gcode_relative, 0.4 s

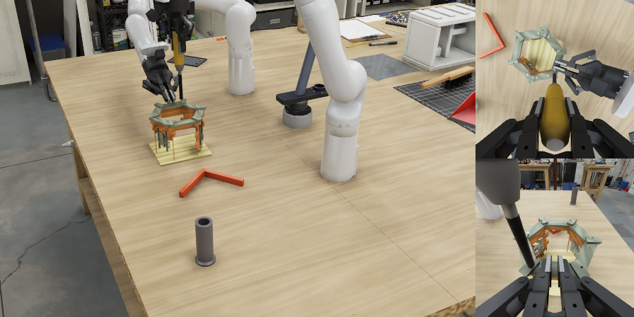R 425 -70 152, -3 91 -41, 100 3 0, 8. L 390 -55 315, 1 0 -100, 29 -96 0, 30. Camera 864 1395 827, -36 -78 -51, -91 42 0

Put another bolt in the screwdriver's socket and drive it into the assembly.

T1 G91 G1 X0.1 Y-0.1 Z-1.9 A0.0 B0.0 C0.0 S9.0
T2 G91 G1 X0.0 Y-0.1 Z-2.6 A0.0 B0.0 C0.0 S0.0
